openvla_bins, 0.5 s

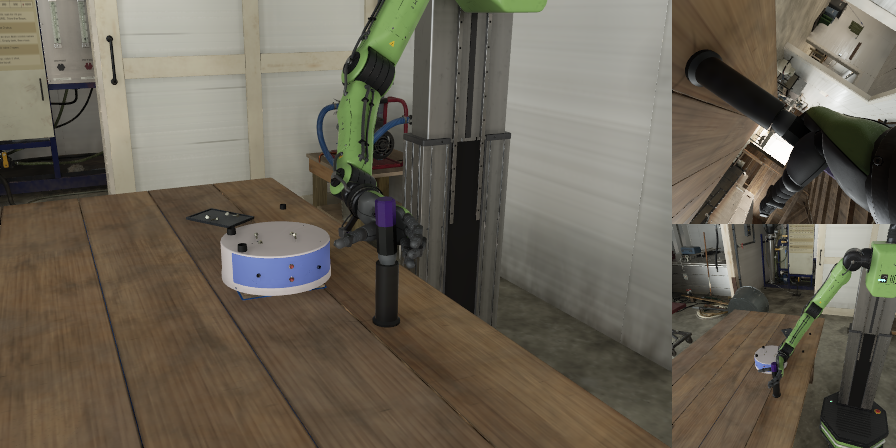R 63 42 1037, -34 40 -85, 94 21 -28, 96, tips 15 -12 123, 21 105 124, 4 106 126, -13 107 122. Base. Camera 508, -1 -95 -31

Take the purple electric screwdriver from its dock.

127 129 126 128 129 128 255 128 128 128 128 128 128 128 128 128 128 128 128 128 128 128
